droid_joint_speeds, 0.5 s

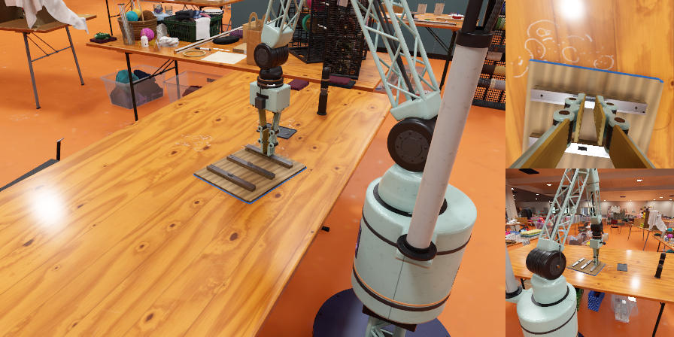R joints 17 28 134 -1 18 88, 540 -155 56, 1 -1 -100, -97 24 -1, 17. Torso joints 5. Base. Camera -5 1043 728, 39 -77 -50, -89 -46 1

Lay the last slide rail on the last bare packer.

[0.00, 0.03, 0.01, 0.00, -0.03, 0.00, 1.00, 0.000, 0.000, 0.000, 0.000]
